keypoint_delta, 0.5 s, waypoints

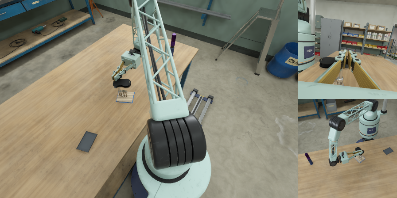R -217 632 627, -43 -5 -90, -90 0 43, 6. Base. Camera 825, 0 81 58, 100 0 0

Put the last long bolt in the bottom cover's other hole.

R499503501498501500506501496 B500501500
